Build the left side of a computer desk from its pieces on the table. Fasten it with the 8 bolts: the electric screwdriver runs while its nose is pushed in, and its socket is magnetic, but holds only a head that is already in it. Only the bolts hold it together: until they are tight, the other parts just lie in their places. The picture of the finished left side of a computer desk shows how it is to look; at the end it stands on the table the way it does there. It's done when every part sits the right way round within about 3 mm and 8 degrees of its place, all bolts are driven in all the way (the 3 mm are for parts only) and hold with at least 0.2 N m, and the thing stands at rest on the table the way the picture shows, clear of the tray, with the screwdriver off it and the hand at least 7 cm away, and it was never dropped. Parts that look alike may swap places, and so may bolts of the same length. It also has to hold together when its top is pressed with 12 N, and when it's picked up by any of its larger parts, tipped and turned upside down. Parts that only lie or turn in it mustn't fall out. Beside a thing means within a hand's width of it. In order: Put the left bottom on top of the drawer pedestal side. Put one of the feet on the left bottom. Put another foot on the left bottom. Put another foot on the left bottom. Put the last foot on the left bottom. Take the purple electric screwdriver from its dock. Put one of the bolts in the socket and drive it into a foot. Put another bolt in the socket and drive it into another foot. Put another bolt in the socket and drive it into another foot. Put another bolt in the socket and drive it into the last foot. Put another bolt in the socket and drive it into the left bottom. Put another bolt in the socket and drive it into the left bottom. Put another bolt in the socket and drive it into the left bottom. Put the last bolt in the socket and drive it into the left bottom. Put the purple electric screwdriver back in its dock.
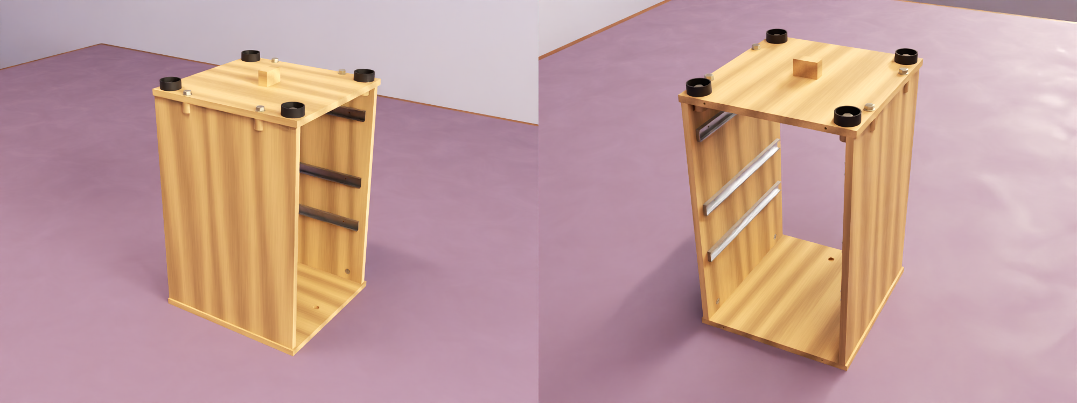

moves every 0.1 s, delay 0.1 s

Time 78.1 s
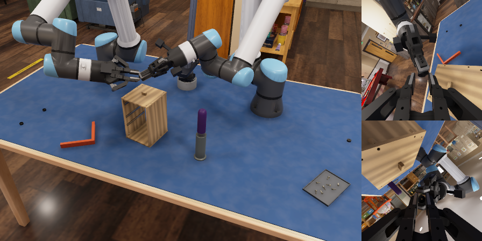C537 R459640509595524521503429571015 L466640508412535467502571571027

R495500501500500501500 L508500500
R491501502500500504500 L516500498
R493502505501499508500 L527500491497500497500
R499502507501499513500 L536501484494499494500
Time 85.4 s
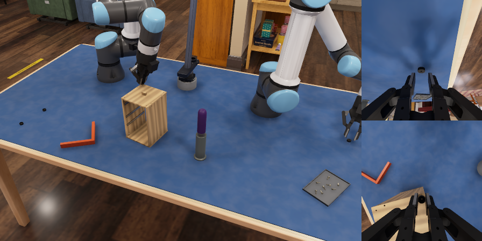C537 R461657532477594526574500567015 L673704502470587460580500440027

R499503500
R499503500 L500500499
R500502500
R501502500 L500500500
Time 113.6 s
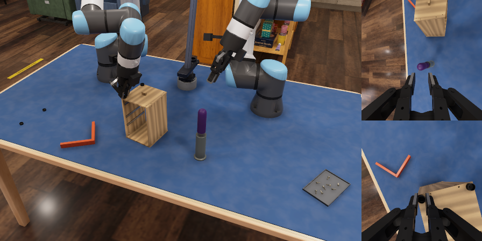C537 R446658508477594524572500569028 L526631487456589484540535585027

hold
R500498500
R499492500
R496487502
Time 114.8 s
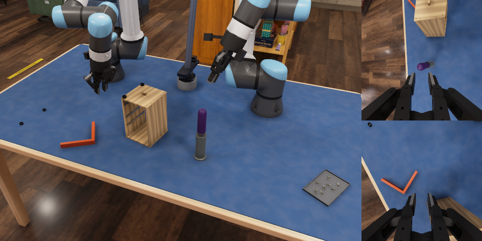C537 R417662522484597518573499569028 L526631487456588484540535585027

R457518520496500498500
R457517520496499498500
R457517520497499498500
R457517520497500498500
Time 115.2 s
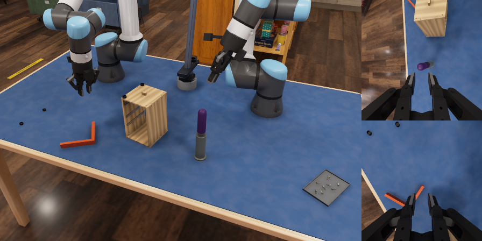C537 R398670531488598513572499569026 L526631487456588484540535585027

R457517520497500498500
R456518520497500498500
R457517519497500498500
R456517520497500498500
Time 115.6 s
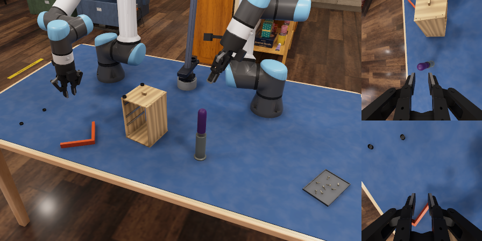C537 R379678540493599509572499569026 L526631487456589484540535585027

R457517520497500499500
R457518520497500499504
R457518520497500498500
R458519519498500498500
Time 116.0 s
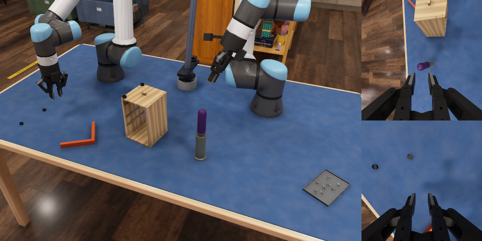C537 R360686549497600504572500569030 L526631487456589484540535585027

R462522517498500498500
R468525515498500499500
R478526510
R487525505499500500503
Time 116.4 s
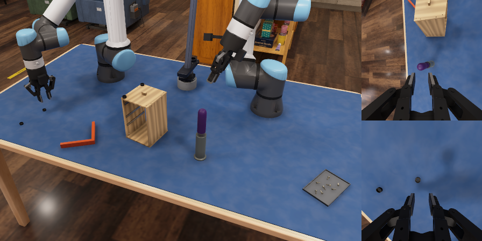C537 R345695556500600500572500569030 L527631487456589484540535585027

R494520502500500500503
R498512500500500501495
R500507499
R500505500
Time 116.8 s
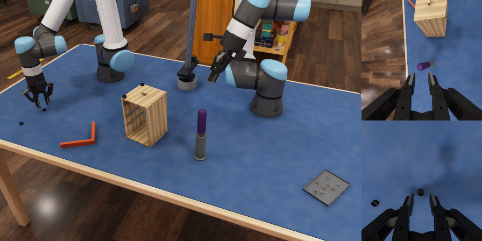C537 R342703557500600500572500569027 L526631487456589484540535585027

R500503500500500500500
R500502500
R500501500
hold
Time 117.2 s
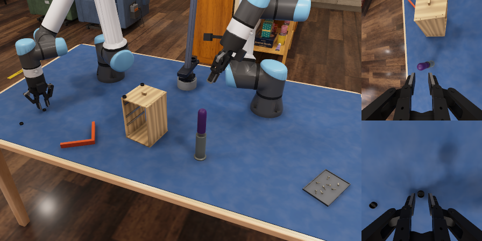C537 R342704557500600500572500569028 L526631487456589484540535585027

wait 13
R500501500
R500504499
R500507498
R499506498
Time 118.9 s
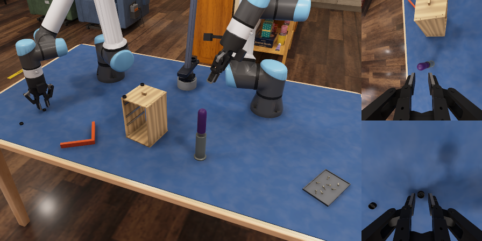C537 R342705557500600500572500569028 L526631487456589484540535585027

R499504499
R500502500
hold
hold
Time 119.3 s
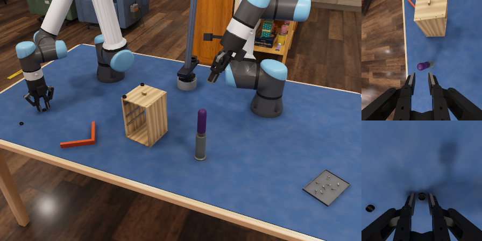C537 R342707556500600500572500569028 L526631487456589484540535585027

R500500500500500500488
hold
hold
hold
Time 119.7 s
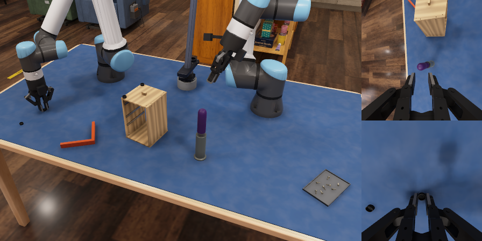C537 R342707556500600500572500569016 L526631487456589484540535585027

R500500500500500500492
R500500500500500500492
R500500500500500500492
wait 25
R500494500
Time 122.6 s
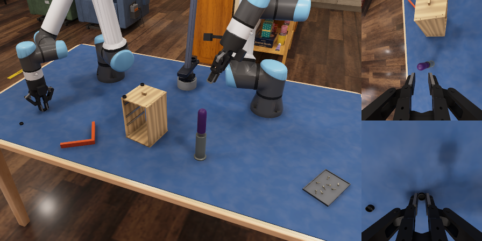C537 R342707556500600500572500569015 L526631487456589484540535585027

R501485500
R510475497
R521468494
R532466492
